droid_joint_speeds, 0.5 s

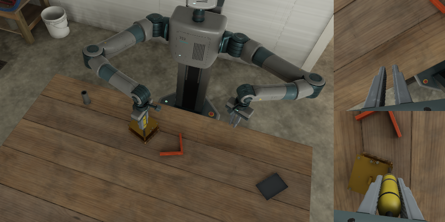R joints 97 29 -92 99 -83 91 -10, 600 -115 214, -2 0 -100, 98 -18 -2, 31. L joints 100 66 -92 131 98 -93 -137, 445 331 218, 0 0 -100, -36 -93 0, 14. Torso joints 665. Base. Camera 1308 218 1468, -54 -16 -82, -32 95 2

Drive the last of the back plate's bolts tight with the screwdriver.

[-0.01, 0.00, 0.00, 0.00, -0.01, 0.00, 0.00, 1.00, 0.00, 0.00, 0.00, 0.00, 0.00, 0.00, 0.00, 0.89, 0.000, 0.000, 0.000, 0.000]
